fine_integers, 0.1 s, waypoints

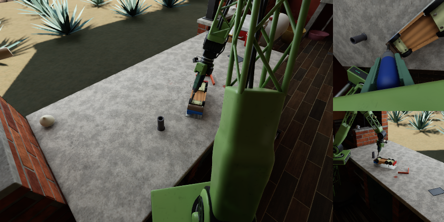R 649 -78 207, -21 27 -94, 57 -75 -34, 33. Base. Head -8 48. Camera 18 184 739, 66 -9 -74, -14 -99 0
64931,-7781,20657,-26596,-9062,1603,3264,0,0,0,-1380,8381

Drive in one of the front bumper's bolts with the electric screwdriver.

64082,-8680,21803,-26803,-9136,1540,0,29,-37,-5,-1199,8392
